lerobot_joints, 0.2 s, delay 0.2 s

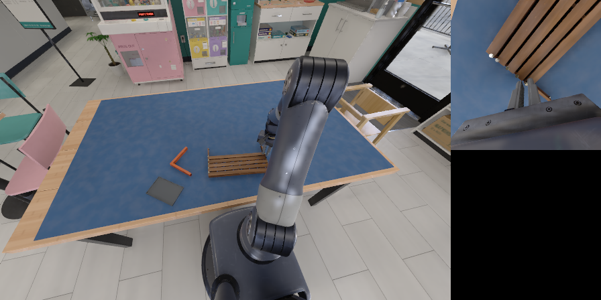R joints 25 40 96 0 49 -166, 428 -167 41, -8 4 -100, 62 78 -2, 11. Torso joints 430. Base. Camera 14 138 687, 59 -12 -80, -20 -98 0
{"j1.pos": 24.7, "j2.pos": 39.6, "j3.pos": 96.0, "j4.pos": 0.2, "j5.pos": 49.2, "j6.pos": -165.9, "grip.pos": 10, "t1.pos": 430.0, "forward.pos": 0.0, "left.pos": 0.0, "turn_left.pos": 0.0}

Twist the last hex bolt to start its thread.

{"j1.pos": 24.7, "j2.pos": 39.5, "j3.pos": 96.3, "j4.pos": 0.3, "j5.pos": 48.7, "j6.pos": -166.0, "grip.pos": 8, "t1.pos": 430.0, "forward.pos": 0.0, "left.pos": -0.2, "turn_left.pos": 0.0}
